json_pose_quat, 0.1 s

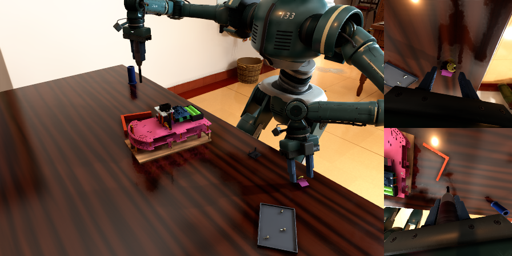R 448 -400 250, 0 0 -100, 34 -94 0, 31. L 314 335 32, 11 35 -93, -95 30 1, 52. Base. Camera 1024 696 634, -53 -68 -51, -79 62 0
{"right": {"position": [0.448, -0.400, 0.250], "rotation": [0.002, -0.985, -0.174, -0.003], "gripper": 0.031}, "left": {"position": [0.314, 0.335, 0.032], "rotation": [0.150, -0.580, 0.792, 0.114], "gripper": 0.052}, "base": [0.000, 0.000, 0.000]}

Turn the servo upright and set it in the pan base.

{"right": {"position": [0.447, -0.400, 0.251], "gripper": 0.000}, "left": {"position": [0.316, 0.339, 0.021], "rotation": [0.150, -0.580, 0.793, 0.113]}}
